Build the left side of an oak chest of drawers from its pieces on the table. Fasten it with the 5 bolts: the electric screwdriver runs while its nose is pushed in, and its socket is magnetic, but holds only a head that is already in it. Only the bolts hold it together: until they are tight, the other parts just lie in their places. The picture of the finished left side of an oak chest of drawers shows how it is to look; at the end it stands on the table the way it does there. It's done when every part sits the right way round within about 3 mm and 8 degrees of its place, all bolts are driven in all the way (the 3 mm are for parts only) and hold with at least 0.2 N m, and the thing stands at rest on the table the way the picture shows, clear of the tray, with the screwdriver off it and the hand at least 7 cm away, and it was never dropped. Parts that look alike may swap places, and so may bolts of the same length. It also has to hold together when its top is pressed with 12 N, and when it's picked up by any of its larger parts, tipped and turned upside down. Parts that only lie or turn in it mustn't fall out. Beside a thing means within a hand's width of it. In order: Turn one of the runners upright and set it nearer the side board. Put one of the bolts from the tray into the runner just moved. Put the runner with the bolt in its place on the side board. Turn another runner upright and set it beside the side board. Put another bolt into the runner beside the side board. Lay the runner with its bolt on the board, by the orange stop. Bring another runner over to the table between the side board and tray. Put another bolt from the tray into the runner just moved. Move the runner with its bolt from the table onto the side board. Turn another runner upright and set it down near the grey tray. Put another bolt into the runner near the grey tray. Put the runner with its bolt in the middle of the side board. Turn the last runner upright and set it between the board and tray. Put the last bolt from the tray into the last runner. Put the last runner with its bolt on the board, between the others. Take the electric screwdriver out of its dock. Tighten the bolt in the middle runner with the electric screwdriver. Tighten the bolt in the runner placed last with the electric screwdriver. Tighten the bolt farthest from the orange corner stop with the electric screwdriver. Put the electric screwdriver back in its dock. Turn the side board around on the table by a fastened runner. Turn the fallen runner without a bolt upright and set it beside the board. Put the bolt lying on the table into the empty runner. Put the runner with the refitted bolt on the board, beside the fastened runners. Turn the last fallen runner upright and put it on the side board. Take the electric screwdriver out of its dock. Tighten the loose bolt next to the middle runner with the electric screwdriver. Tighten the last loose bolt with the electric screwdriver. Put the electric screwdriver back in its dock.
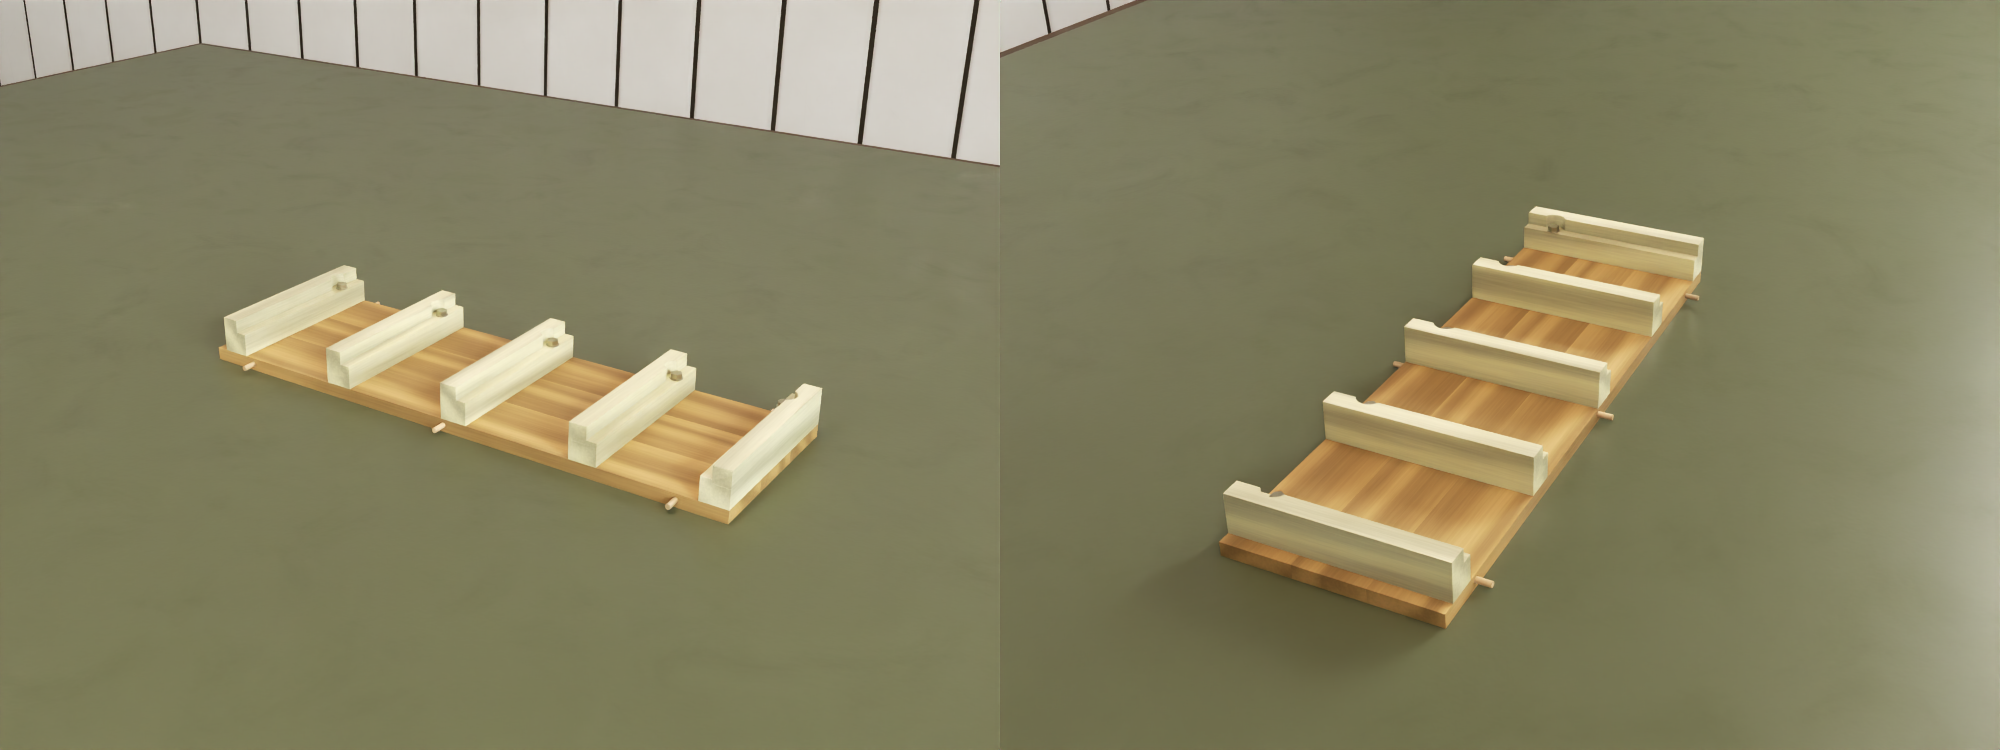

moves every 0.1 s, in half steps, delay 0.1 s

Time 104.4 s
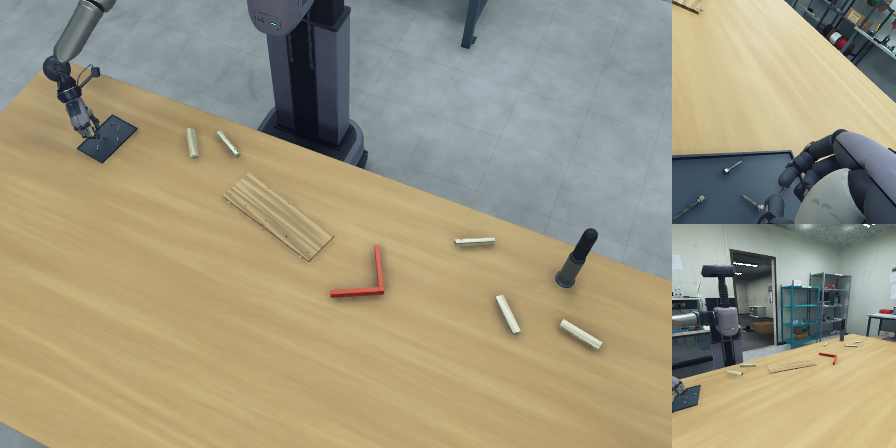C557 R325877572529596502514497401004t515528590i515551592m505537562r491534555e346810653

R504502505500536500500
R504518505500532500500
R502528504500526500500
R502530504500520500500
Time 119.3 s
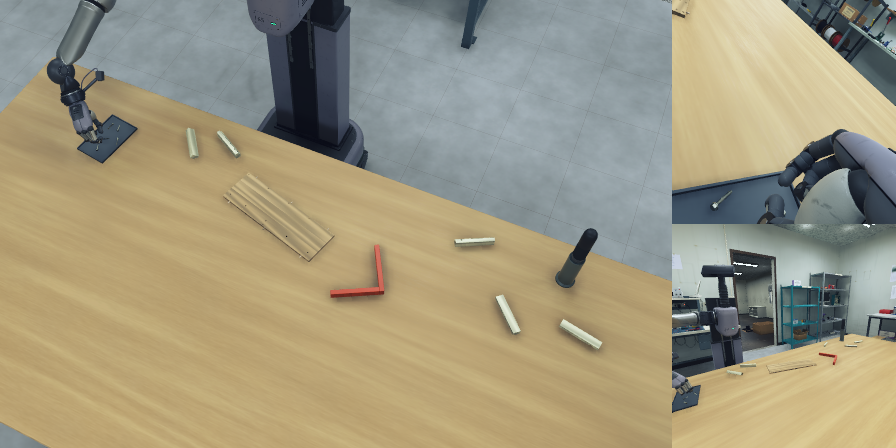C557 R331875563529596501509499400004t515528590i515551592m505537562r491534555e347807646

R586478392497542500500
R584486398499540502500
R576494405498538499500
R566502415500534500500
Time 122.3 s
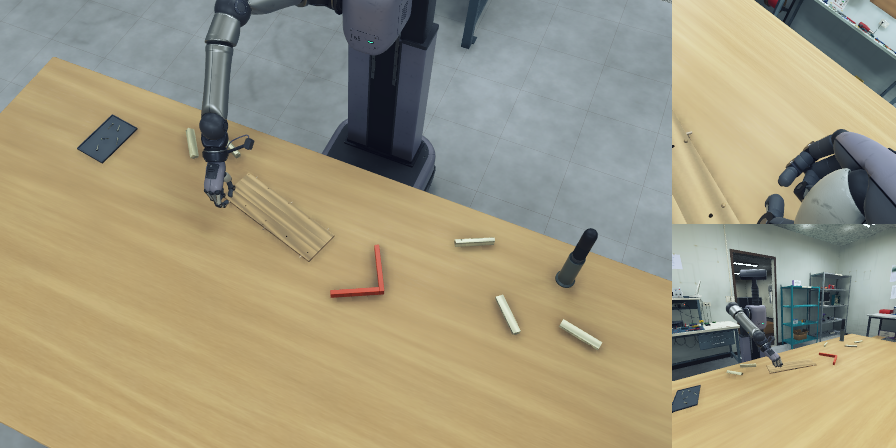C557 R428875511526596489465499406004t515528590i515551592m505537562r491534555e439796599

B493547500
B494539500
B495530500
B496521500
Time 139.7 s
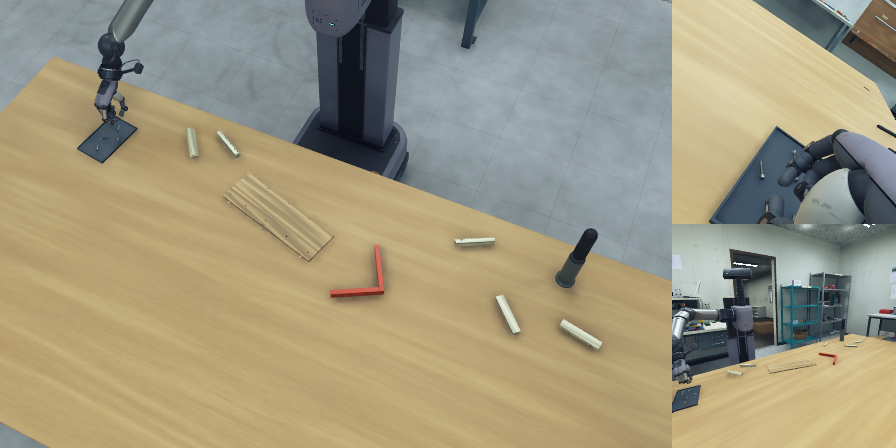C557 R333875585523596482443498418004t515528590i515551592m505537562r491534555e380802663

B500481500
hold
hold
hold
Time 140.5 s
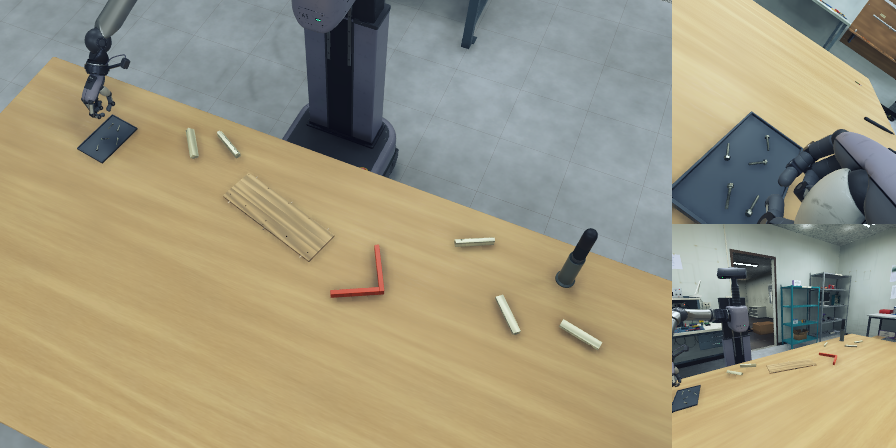C557 R329875587523596482443498418004t515528590i515551592m505537562r491534555e376803665

hold
hold
hold
hold
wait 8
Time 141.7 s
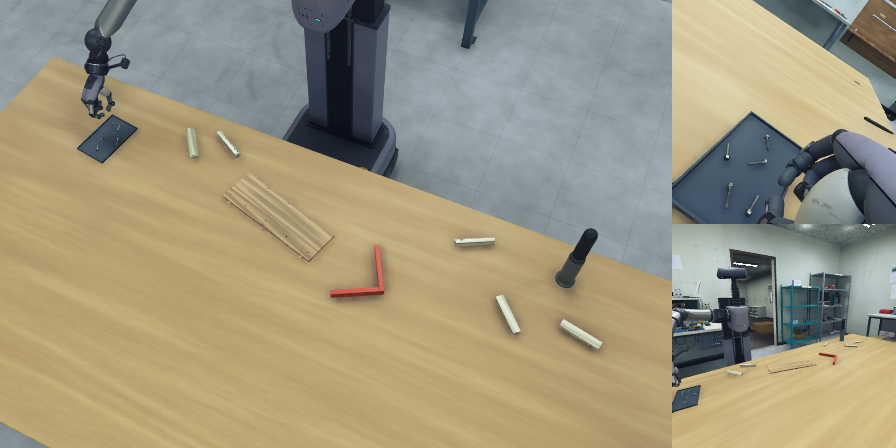C557 R329875587523596482443498418004t515528590i515551592m505537562r491534555e376803665

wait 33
R503494500
R504482498500504500500
R508474489500510500500
R513476472500520500500
R518488456500528500500
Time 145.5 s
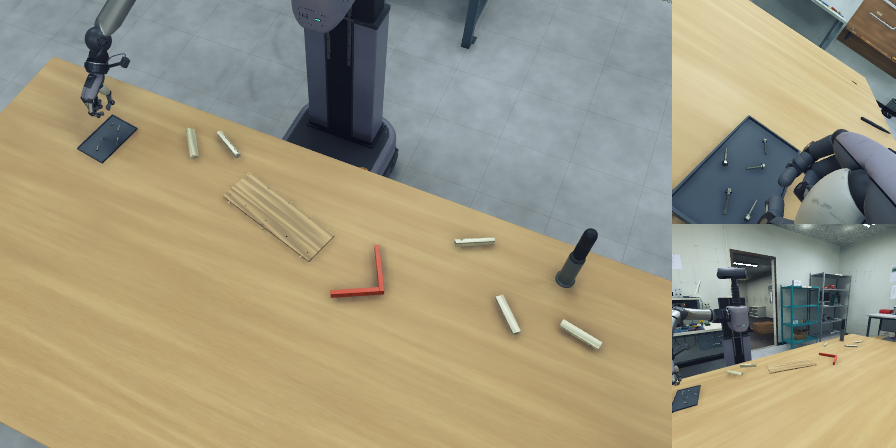C557 R330872585522596481439498421004t515528590i515551592m505537562r491534555e377800664

R522510447500532500500
R522530447499532502500
R519542454499528502500
R515544466499522502500
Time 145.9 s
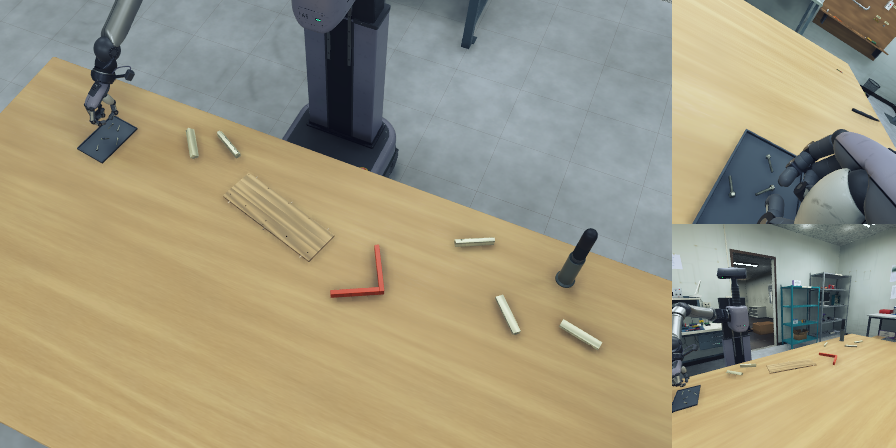C557 R333876577518596477426498433004t515528590i515551592m505537562r491534555e379794653

R511540478500516500500
R510530487500510500500
R506518495
hold
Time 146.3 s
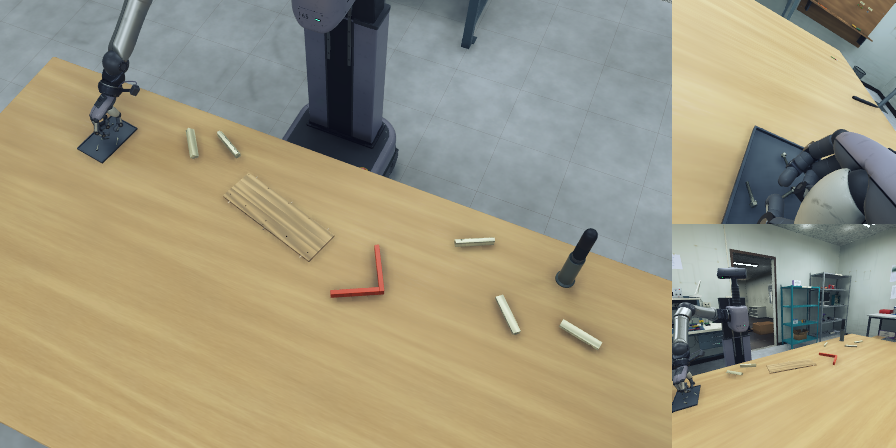C557 R335881574517596476422498438004t515528590i515551592m505537562r491534555e381795646

hold
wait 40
R503498500t500498500i500501500
R506502492
R511508486i500501500
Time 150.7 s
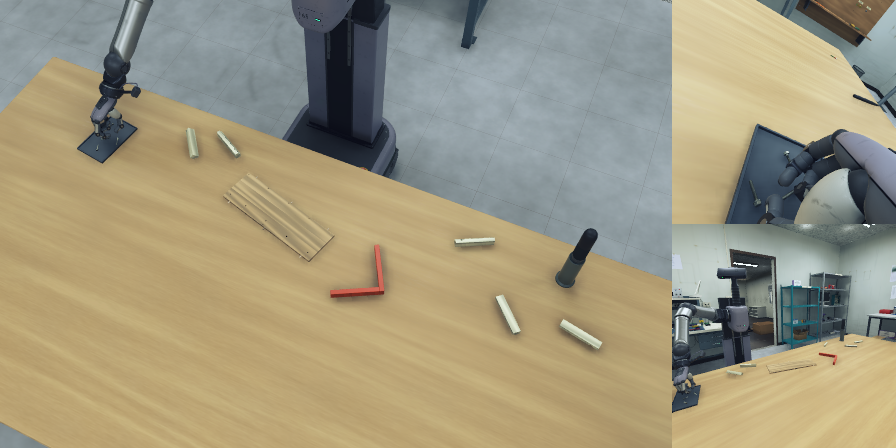C557 R335882574517596476421498438005t515526590i515552592m505537562r491534555e381795646

R512516484500502500500
R512520487
R509518492
R505514496
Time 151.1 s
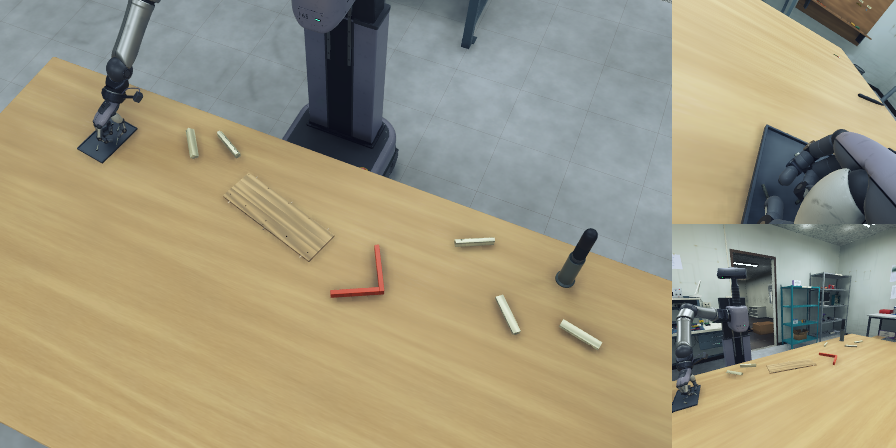C557 R337885571517596476421498439006t515526590i515553592m505537563r491534555e382797643

hold
R503502500
hold
hold
hold
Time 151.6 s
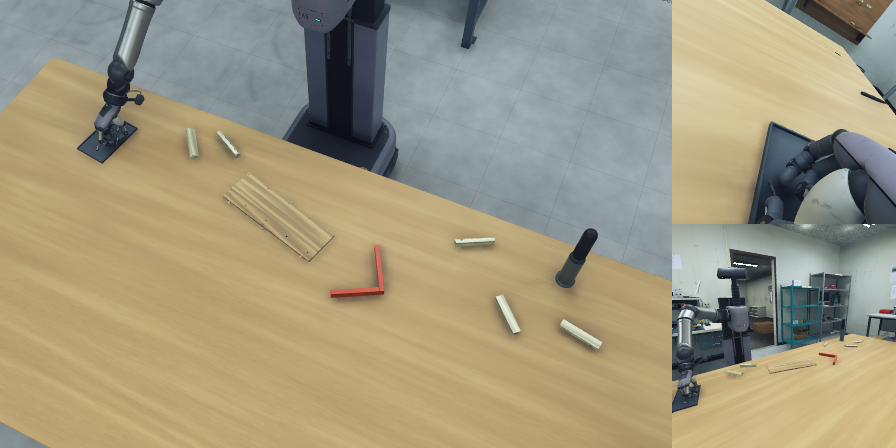C557 R337886571517596476421498439006t515526590i515553592m505537563r491534555e382798642

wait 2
R503500502
R503502502500500503500
R503504502
R503504500
R503504500
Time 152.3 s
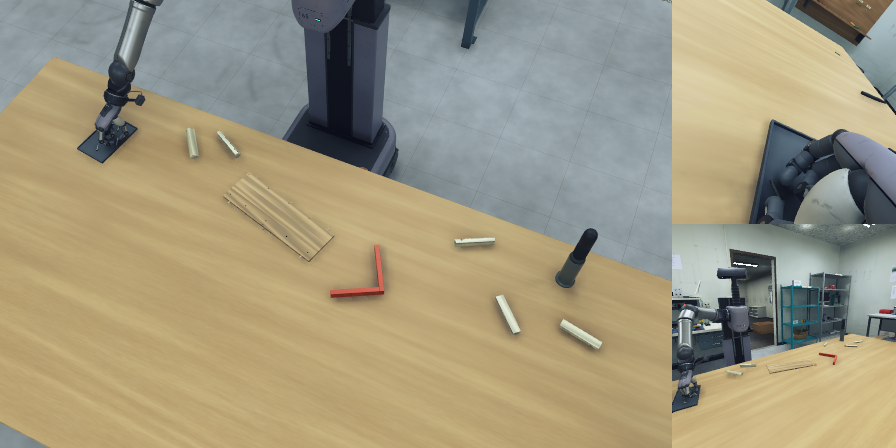C557 R337887571516596476421498439006t515526590i515553592m505537563r491534555e382798642

R503504500
R502498501
hold
Rt500500501
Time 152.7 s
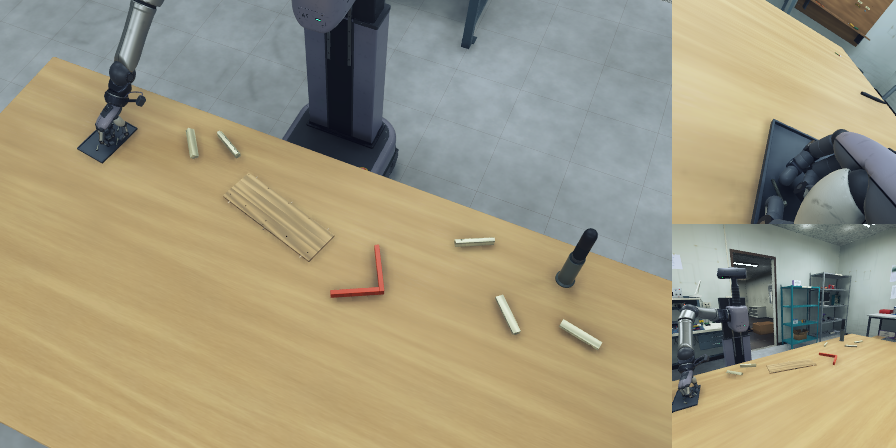C557 R337887571516596476421498439006t515526590i515552591m505537563r491534555e382798642

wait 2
R503498500
Rt499500501
Rt499504500i500495500
Rt500504500
Rt500504500i500495500
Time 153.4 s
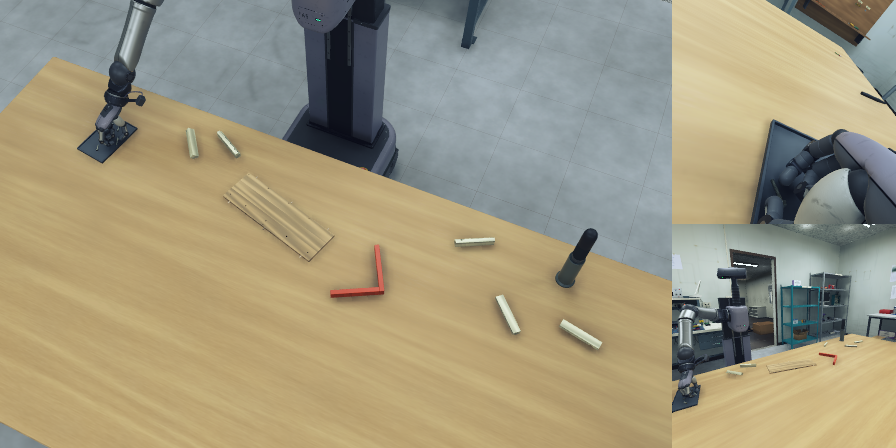C557 R337887571516596476421498439003t514528591i515550592m505537562r491534555e382798642

Rt500503500i500495500
Ri501495500
Rt500503500i501495500
Rt500503500
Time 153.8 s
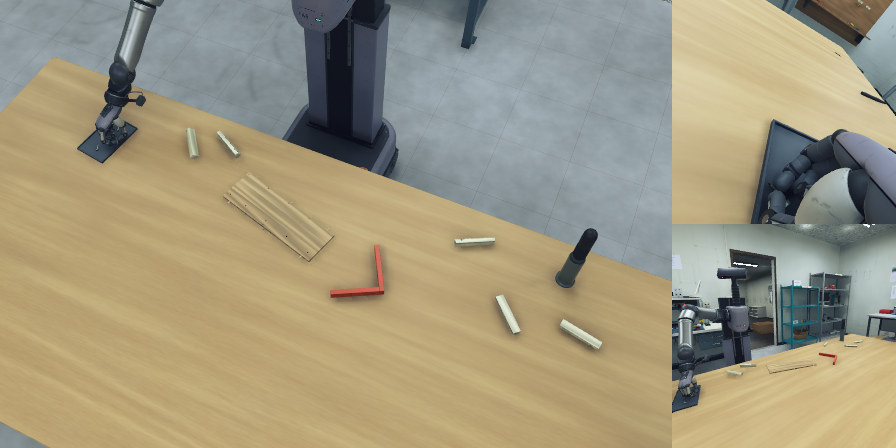C557 R337887571516596476421498439000t514532591i516544592m505537562r491534555e382798642

Rt500501500i500499500
Rt500500499i500498498m500500499r500500499
Rm500500498r500500498
Rt500502499i500497499
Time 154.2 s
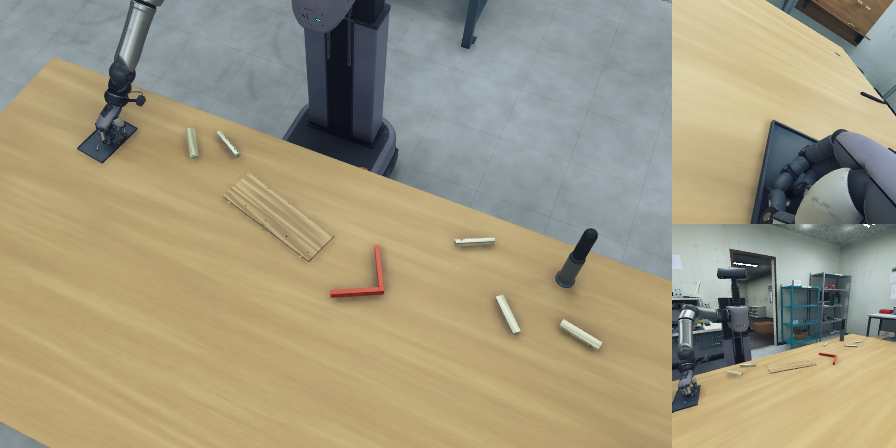C557 R337887571516596476421498439000t514532590i516543592m505537562r491534555e382798642

Ri500498499m500500498r500500498
hold
hold
Rm500500499
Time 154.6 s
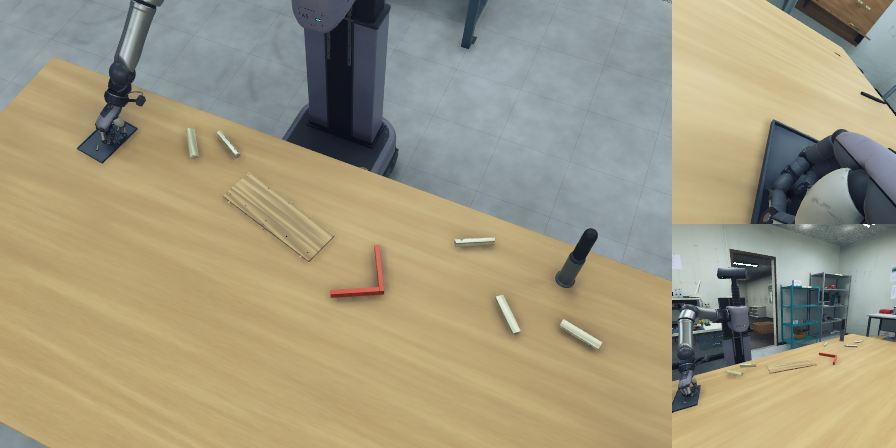C557 R337887571516596476421498439000t514532590i516543592m505537559r491534553e382798642

hold
hold
hold
hold
hold
hold
Ri500498499
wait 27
R502492501
R502480501
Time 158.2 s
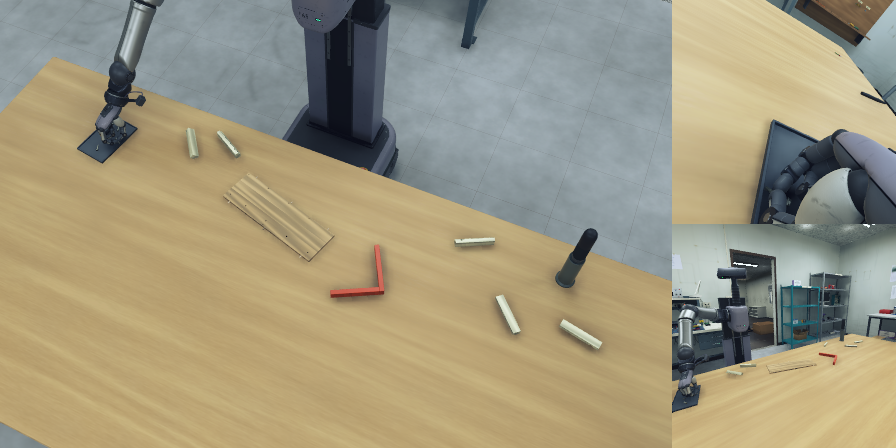C557 R337887571516596476421498439000t514532590i516543592m505537559r491534553e382798642

R502472501494502495500
R503472502486506489500
R505478504473514482500
R506484505462520474500
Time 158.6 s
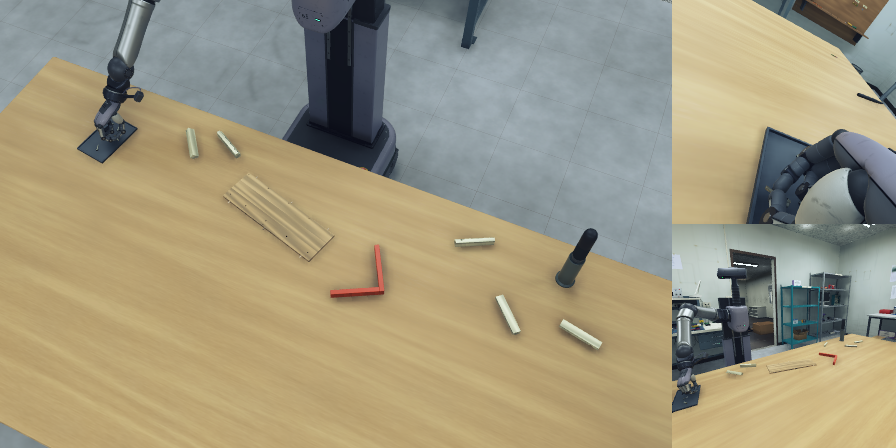C557 R337883571519593469419498442000t514532590i516543592m505537559r491534553e381797646

R509488504454522468500
R511488506448524466500
R512486504448522469500
R514484505453518472500
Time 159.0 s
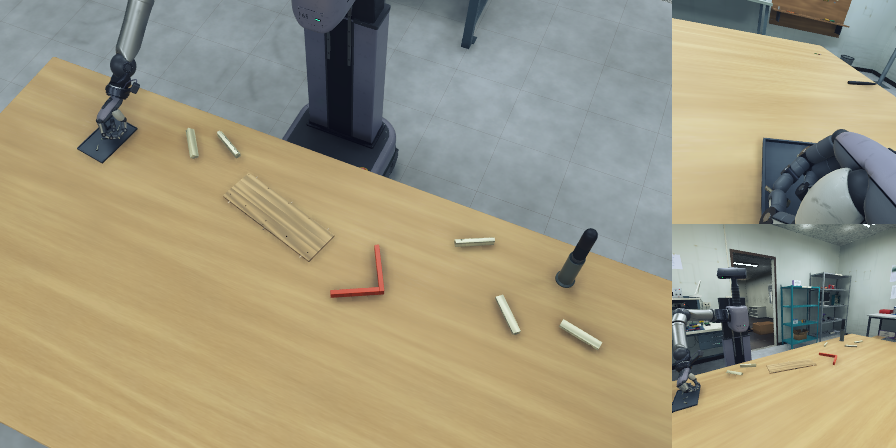C557 R340882570530577443412499453000t514532590i516543592m505537559r491534553e376806660

R516484505460514477500
R525484504464508485500
R536480502465502496500
R546474499476494512500
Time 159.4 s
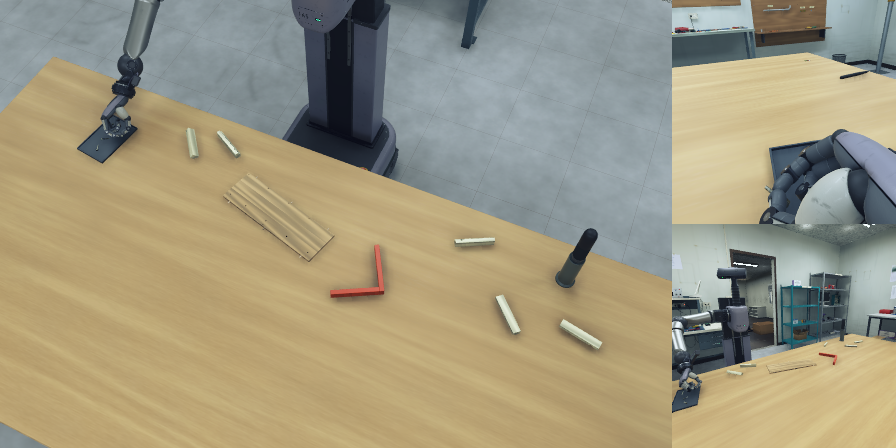C557 R344880570533560427409499458000t514532590i516543592m505537559r491534553e376819672

R555466496490484530500
R568464489504476545500
R578468486511470556500
R585474483514468561500
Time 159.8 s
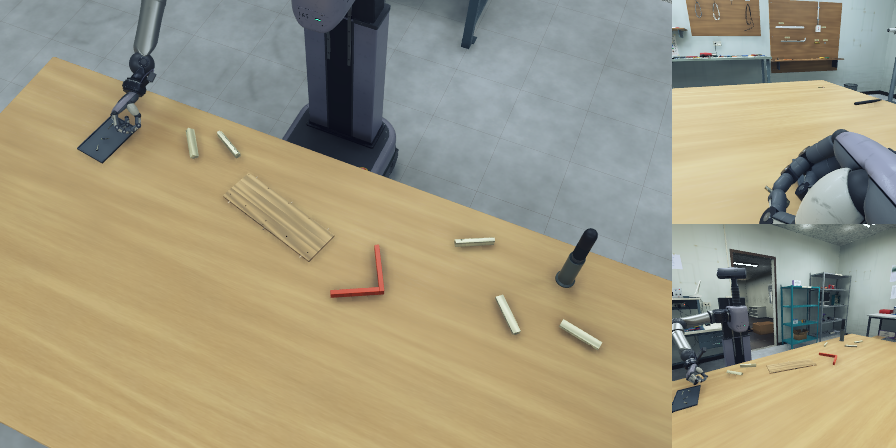C557 R353876569528565429417479448000t514532590i516543592m505537559r491534553e376817675

R589476484516468562500t500502499
R594480485516466562500
R595482486518466563500
R596484489518466563500
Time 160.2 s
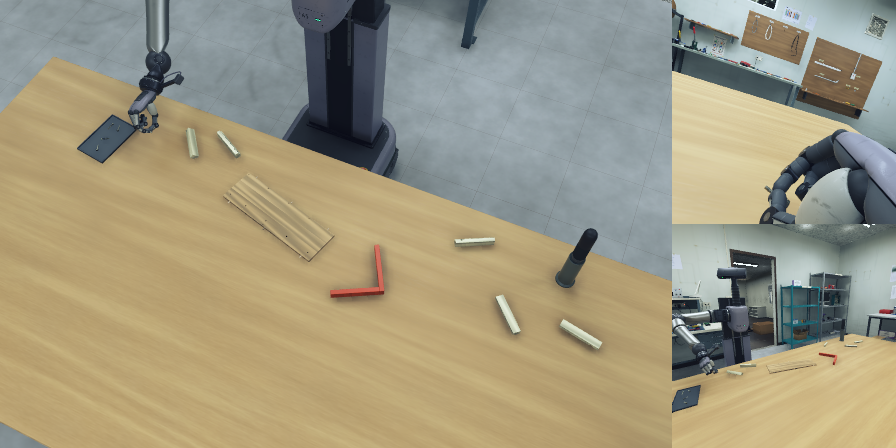C557 R368872566513579441443457430000t514532590i516543592m505537559r491534553e375811673

R596484489518466563500
R594484491519466562500
R590486490519466562500
R584488491522466561500
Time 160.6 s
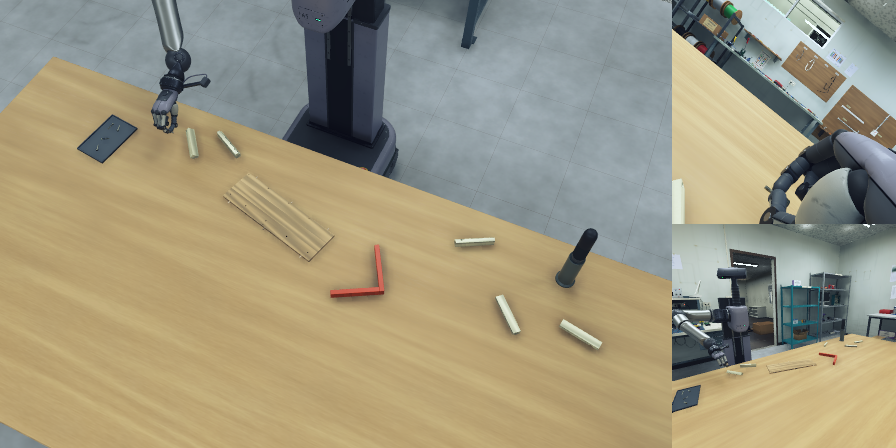C557 R381870565496586449470450419000t514532590i516543592m505537559r491534553e376803667

R579490491522464561500
R573490492522464561500
R572494491522464561500
R569496492522464561500
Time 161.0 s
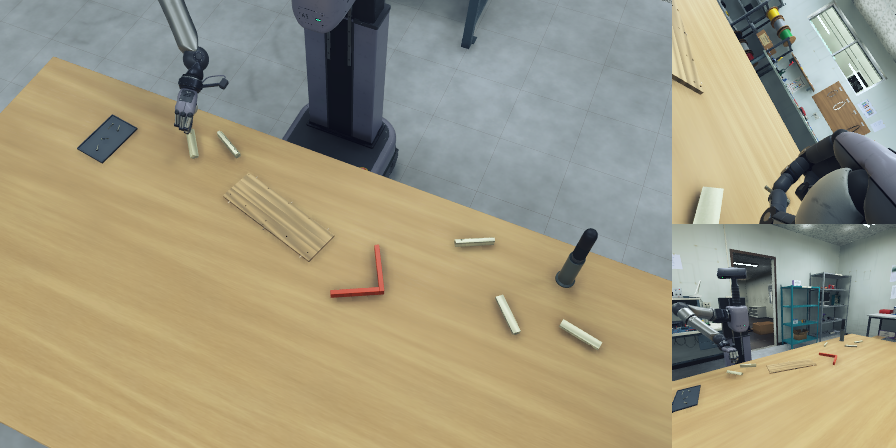C557 R394868563473586457508458410000t514532590i516543592m505537559r491534553e380792655

R566496492520464560500
R563496492520464560500
R564496495520464560500
R561498496520464560500
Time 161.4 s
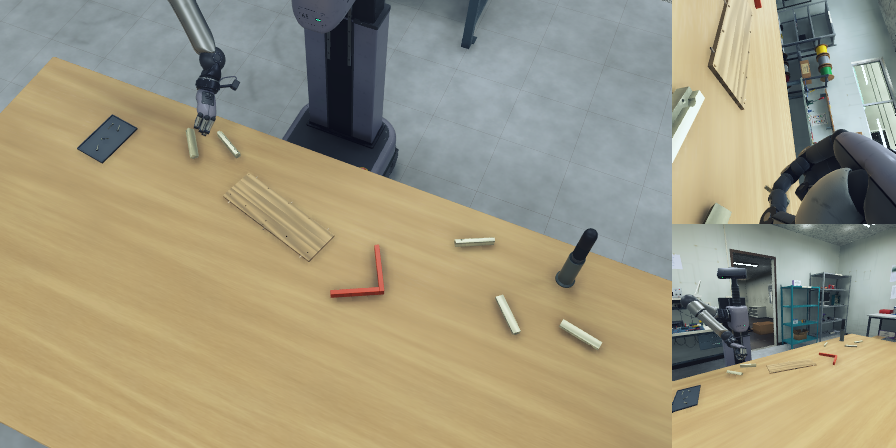C557 R403866561453578459538476411000t514532590i516543592m505537559r491534553e389781641

R562498494520464557500
R560500493518464556500
R559500494516466552500e588464436
R561502496514470545500
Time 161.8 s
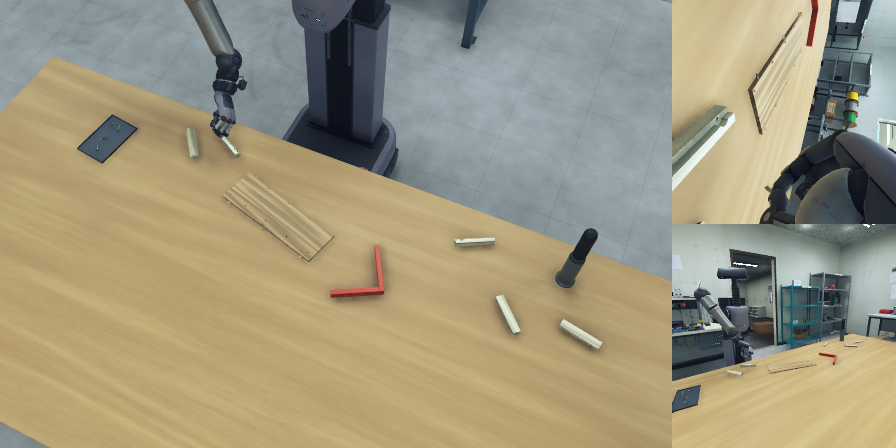C557 R411866560440567456557497418000t514532590i516543592m505537559r491534553e403772629

R558502496511476538500
R554504495510480530500
R548506496508486523500
R540506497506492515500
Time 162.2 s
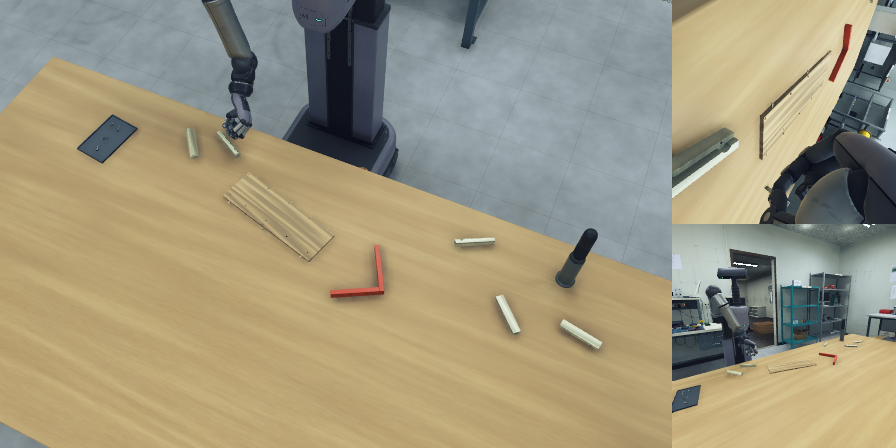C557 R420866559434558452566513426000t514532590i516543592m505537559r491534553e415769622

hold
R513502500
hold
hold
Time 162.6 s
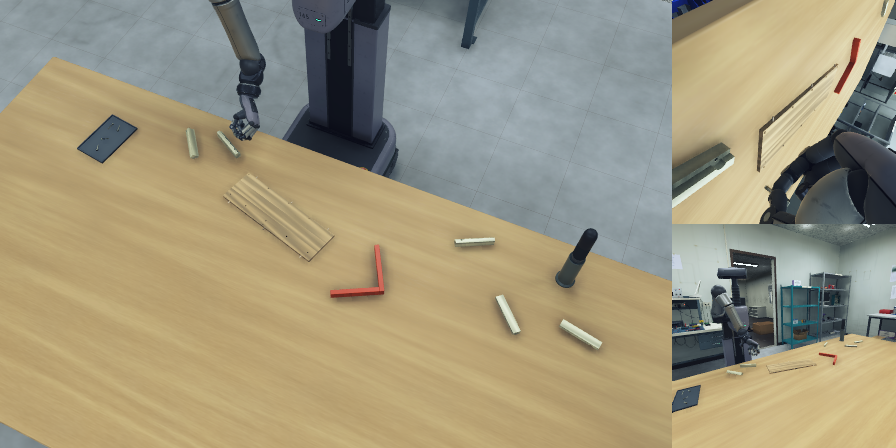C557 R423867558433557452566517427000t514532590i516543592m505537559r491534553e419769620

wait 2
R500502500
R500510500
R500520500
R500530500e488528483
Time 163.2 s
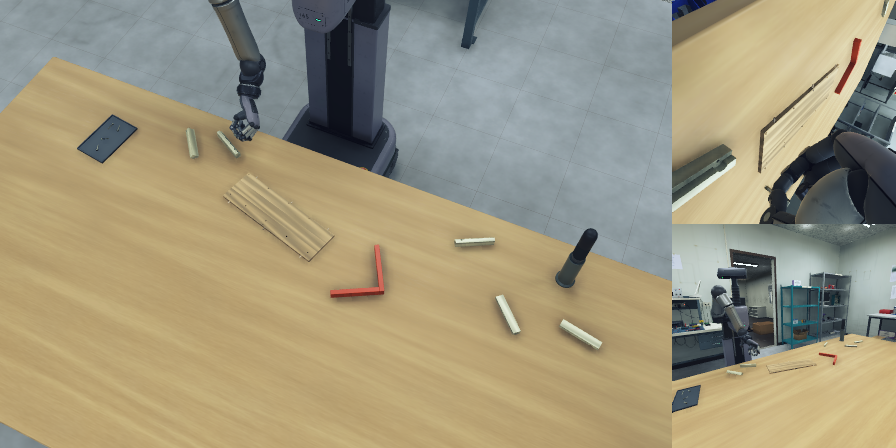C557 R423869558433557452566517427000t514532590i516543592m505537559r491534553e419770619

R498534499
R498530499
R498522499
R500514500
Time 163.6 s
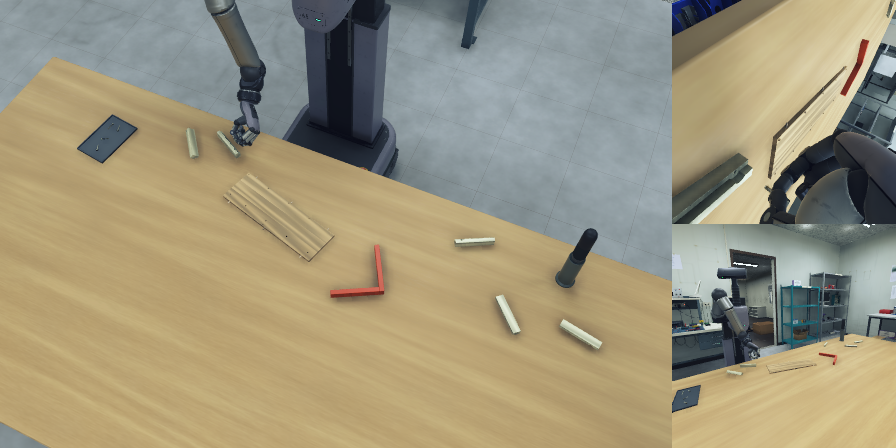C557 R423874558433557452566517427000t514532590i516543592m505537559r491534553e418775616

R502506501
hold
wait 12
R502500501497500500500
R502508504490498503500
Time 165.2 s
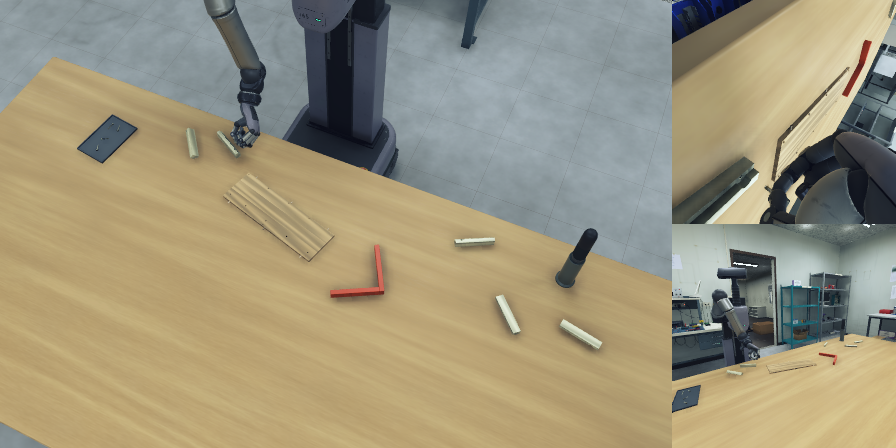C557 R423874558433557452566517427000t514532590i516543592m505537559r491534553e417776615

R504518508481498506500
R503526510472498507500
R502526507470498507500
R501522506471498506500
